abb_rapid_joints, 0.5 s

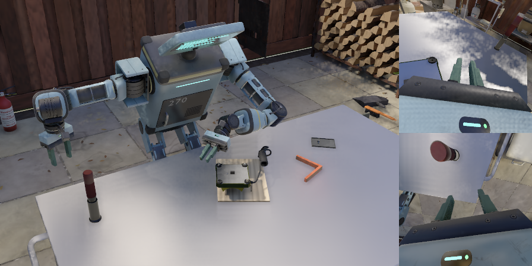R joints 110 89 -57 82 86 -113 -33, 381 -652 265, 0 1 -100, 42 -91 -1, 56. L joints 83 22 -72 115 -155 41 37, 492 -116 157, 47 -82 -33, -86 -51 3, 18. Torso joints 373. Base. Camera 1787 -835 1170, -75 40 -52, 48 88 0
T_ROB_R: MoveAbsJ [109.8,88.7,-56.8,81.5,86.5,-113.0,-32.8], vmax, fine, tool0;
T_ROB_R: g_MoveTo 56.1;
T_ROB_L: MoveAbsJ [82.6,22.0,-72.0,114.5,-154.7,40.8,36.8], vmax, fine, tool0;
T_ROB_L: g_MoveTo 17.8;
Set_torso [373.1];
Set_base [0.0,0.0,0.0];

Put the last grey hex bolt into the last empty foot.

T_ROB_R: MoveAbsJ [109.8,88.8,-56.8,81.7,86.5,-113.1,-32.7], vmax, fine, tool0;
T_ROB_L: MoveAbsJ [83.8,25.6,-71.8,117.3,-150.9,41.9,36.1], vmax, fine, tool0;
Set_base [0.0,-0.2,0.0];
